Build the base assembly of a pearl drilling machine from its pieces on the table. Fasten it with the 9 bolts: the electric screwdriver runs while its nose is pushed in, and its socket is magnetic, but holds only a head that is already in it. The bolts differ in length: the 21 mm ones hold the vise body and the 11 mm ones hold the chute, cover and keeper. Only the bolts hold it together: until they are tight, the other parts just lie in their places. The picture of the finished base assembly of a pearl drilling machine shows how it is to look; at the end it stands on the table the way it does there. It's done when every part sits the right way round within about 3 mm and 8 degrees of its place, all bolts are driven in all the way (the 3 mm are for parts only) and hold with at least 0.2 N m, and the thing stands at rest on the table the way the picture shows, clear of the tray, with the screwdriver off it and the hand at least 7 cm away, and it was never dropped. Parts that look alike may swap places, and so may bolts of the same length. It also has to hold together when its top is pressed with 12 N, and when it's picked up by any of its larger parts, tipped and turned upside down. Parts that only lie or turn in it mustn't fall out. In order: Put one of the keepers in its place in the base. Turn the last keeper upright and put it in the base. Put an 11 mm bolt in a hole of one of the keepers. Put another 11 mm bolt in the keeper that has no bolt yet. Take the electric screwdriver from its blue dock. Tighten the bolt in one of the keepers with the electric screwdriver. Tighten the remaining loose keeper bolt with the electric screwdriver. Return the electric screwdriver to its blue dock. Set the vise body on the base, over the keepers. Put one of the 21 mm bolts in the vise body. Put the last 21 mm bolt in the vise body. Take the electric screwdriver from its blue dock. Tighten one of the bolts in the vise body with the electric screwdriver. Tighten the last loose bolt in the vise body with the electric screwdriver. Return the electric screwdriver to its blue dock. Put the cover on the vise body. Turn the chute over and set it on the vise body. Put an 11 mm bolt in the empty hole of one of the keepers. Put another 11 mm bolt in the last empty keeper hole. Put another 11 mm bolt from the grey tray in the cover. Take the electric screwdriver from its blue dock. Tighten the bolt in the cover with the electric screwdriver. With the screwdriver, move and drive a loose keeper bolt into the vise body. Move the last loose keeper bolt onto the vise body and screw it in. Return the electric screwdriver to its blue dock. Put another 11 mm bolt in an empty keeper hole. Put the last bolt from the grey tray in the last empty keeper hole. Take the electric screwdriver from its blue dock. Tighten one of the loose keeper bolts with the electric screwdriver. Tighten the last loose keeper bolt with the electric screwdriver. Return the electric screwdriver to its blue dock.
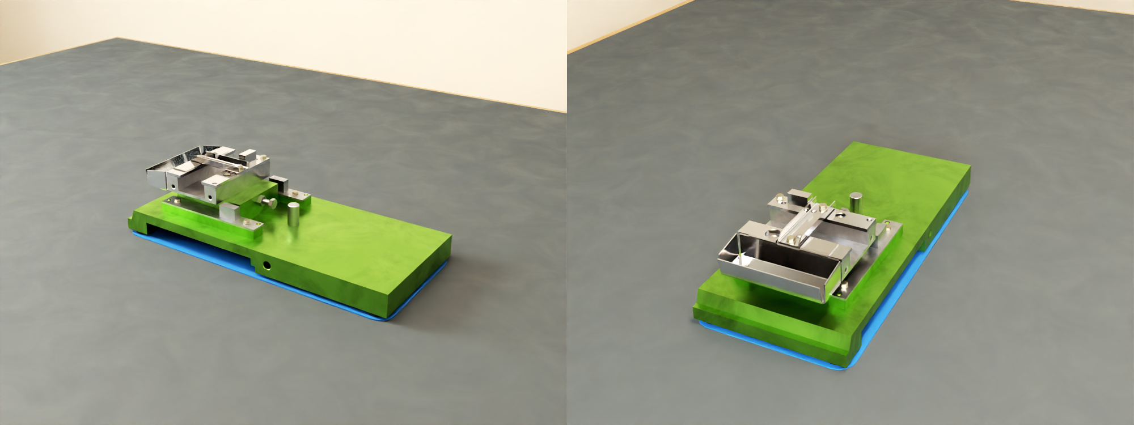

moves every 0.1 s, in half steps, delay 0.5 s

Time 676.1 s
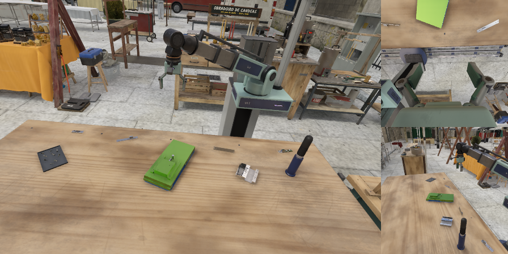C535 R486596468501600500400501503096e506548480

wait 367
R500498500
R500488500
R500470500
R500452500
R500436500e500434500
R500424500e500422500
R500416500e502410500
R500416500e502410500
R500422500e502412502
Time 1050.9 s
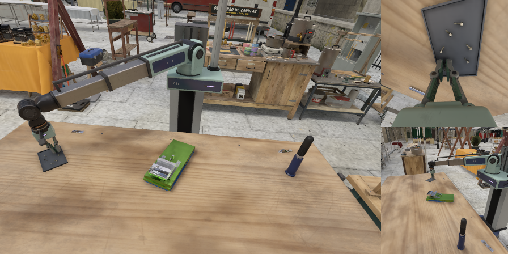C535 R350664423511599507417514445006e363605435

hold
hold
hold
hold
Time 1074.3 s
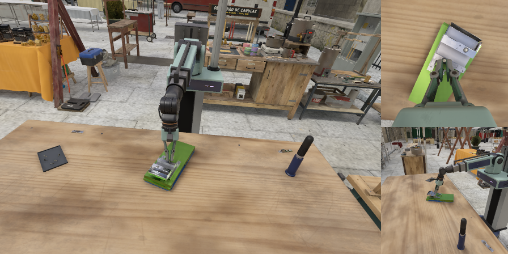C535 R489648404504594466401500488006e490591447

R498502502
hold
R498502498
hold
R500502496
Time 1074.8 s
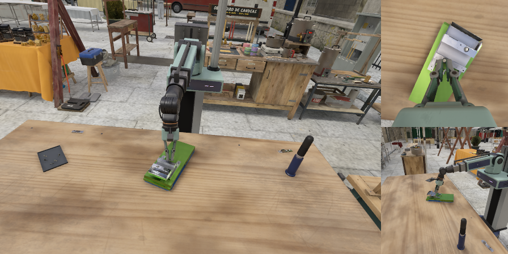C535 R489648404504594466401500488006e490591447

R500502498
hold
R500504500
hold
hold
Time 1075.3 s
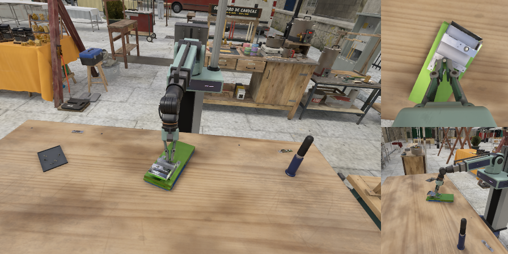C535 R489648404504594466401500488006e490591447

hold
hold
hold
hold
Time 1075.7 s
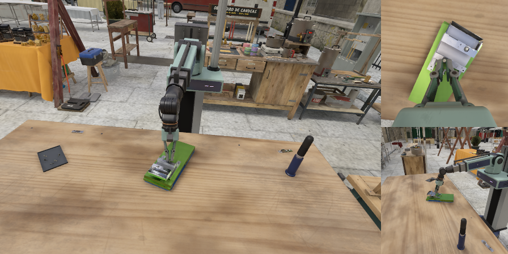C535 R489648404504594466401500488006e490591447

hold
hold
hold
hold
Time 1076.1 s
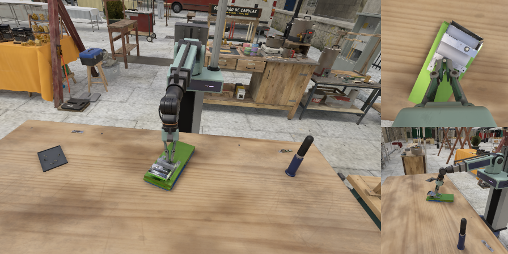C535 R489649404504594466401500488006e490591447

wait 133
R500502500
R500506500
R500508500
R500508500
hold
R500502500500500500515
R500500500500500500505
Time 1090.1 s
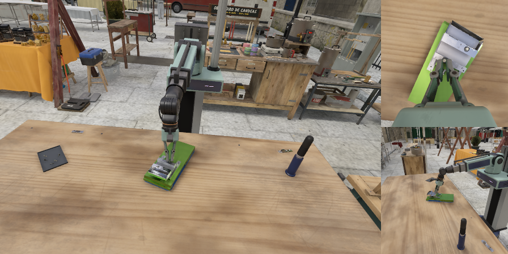C535 R489649404504594466401500488006e490591447

hold
hold
hold
hold
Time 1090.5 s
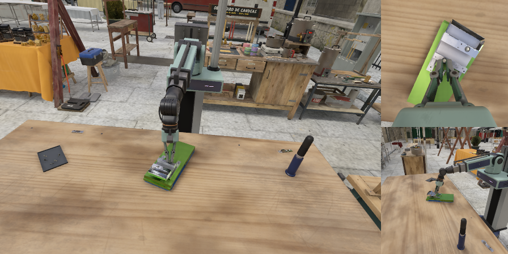C535 R489650404504594466401500488006e490592447

R500496500
R500484500
R502466498500498500500
R506444498
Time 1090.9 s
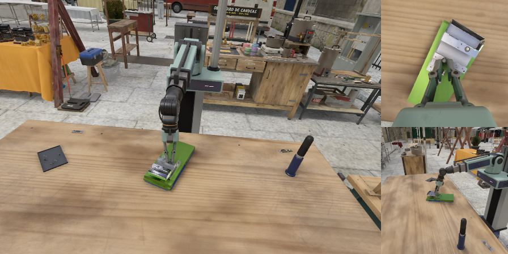C535 R489650404504594466401500488011e490592447

R520424499502496500540
R544408501504494500540
R570404502506490500540
R596410502506488500540
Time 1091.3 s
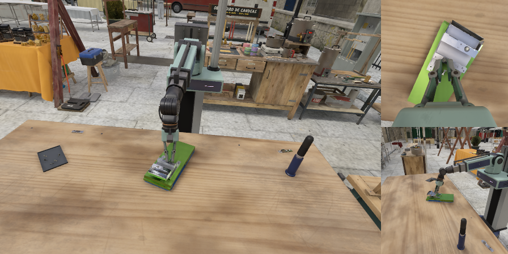C535 R489649404504594466401500488011e490592447

R614418501506486502514
R628430502508486502500
R636438504508484502500
R642448506510484501500
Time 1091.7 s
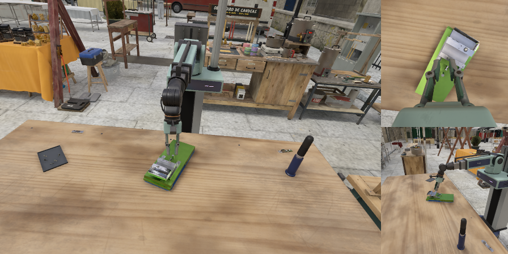C535 R493637404505594467401500485036e492583447

R644454507510482501500
R646462507510482501500
R646466505510480503500
R646470505510480503500
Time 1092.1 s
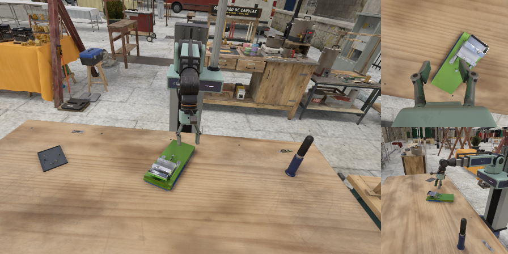C535 R510624404506596471402499478065e505571445

R646472503510480503500
R646472503510480503500
R644474501510480503500
R644474499512480505500
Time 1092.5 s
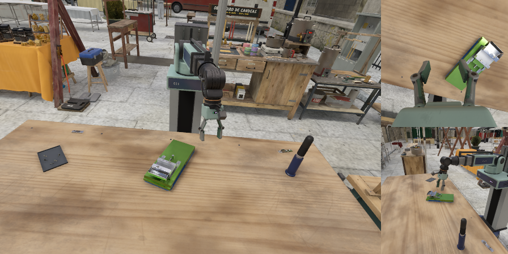C535 R533617405507597477405499469064e523564443

R644476497512480505500
R646478499510480505500
R646482501510480505500
R648486503510480505500
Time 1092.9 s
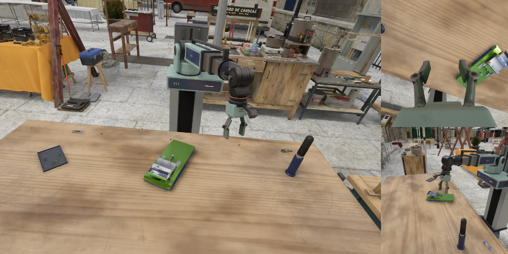C535 R556612405507598483409499459064e542560439

R648488503508482504500
R650490505508482504500
R650492507508484504500
R650494505508484504500
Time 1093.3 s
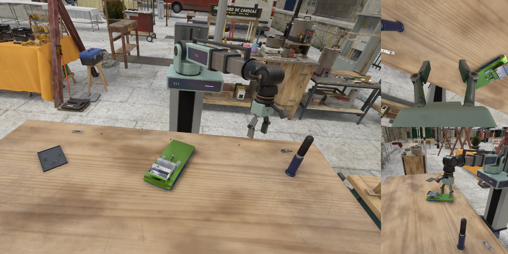C535 R579608405505599489414499449064e563556433

R646496505506486504500
R634496504506488502500
R618496505504490502500
R600496502504492502500
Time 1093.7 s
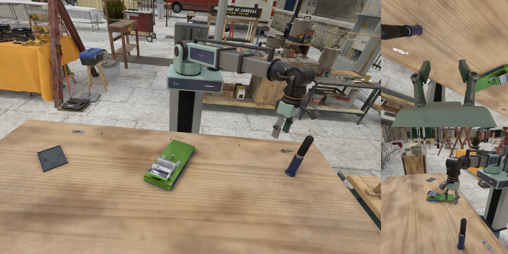C535 R603606405503600494420499441064e585553429

R582498501
R564498500502496500500
R544498501
R526498500
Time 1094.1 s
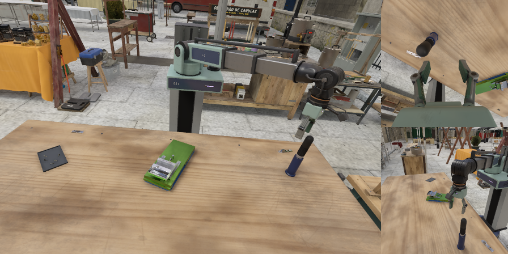C535 R625606406501600498424499435064e607552426

R512498501500498500500
hold
hold
R500500500
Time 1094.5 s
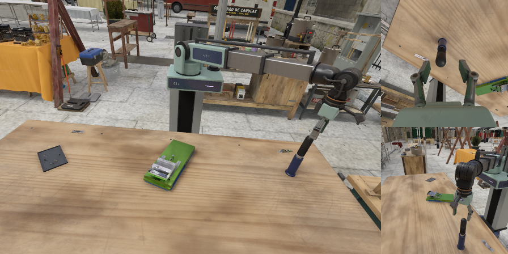C535 R638605406500600499426499432064e621552425

hold
hold
hold
hold
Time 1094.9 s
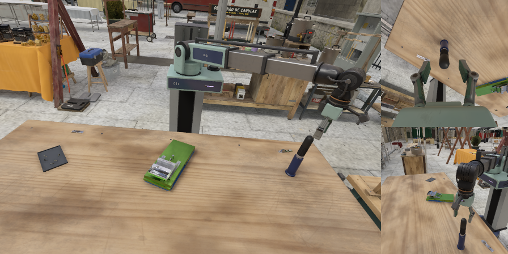C535 R640605406500600499427500432064e624551424

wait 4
R500500500500500500489
R494504508
R487510515
R481530523
R479550525
R483574519
R489590509
R496592504
R500584500
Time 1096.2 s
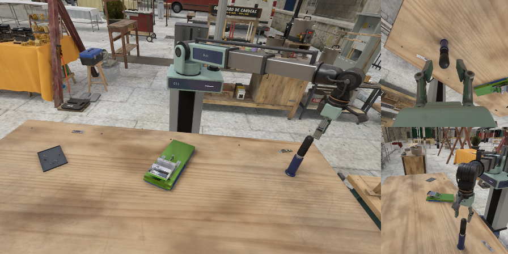C535 R640605407500600499427500432053e623552425

R502566500
R502550500
R500530500
R500516500
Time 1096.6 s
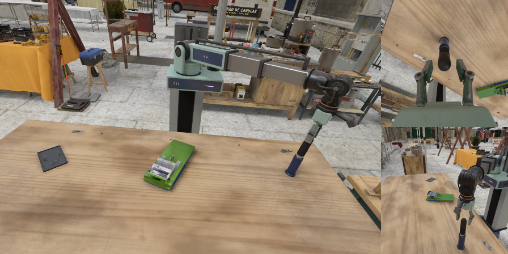C535 R637615410500600499427500432053e621560428

hold
hold
R500500500500500500460
R500500500500500500460
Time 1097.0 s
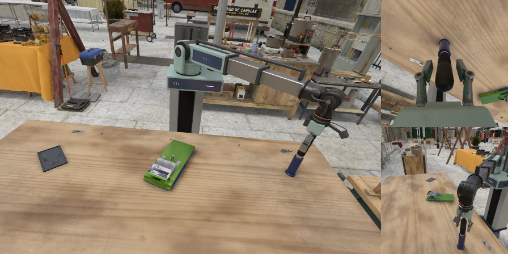C535 R637627410500600499427500432054e621571429

R500500500500500500460
R500500500500500500461
hold
hold
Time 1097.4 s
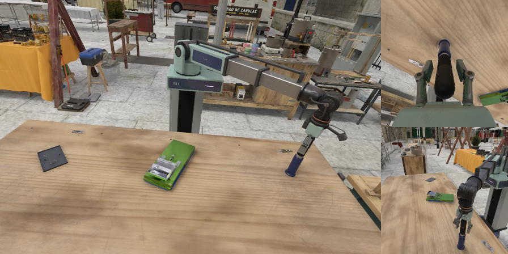C535 R637629410500600499427500432054e621573429

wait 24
R500494500
R498482500
R498460500
R498434500
R498406500
R500382500
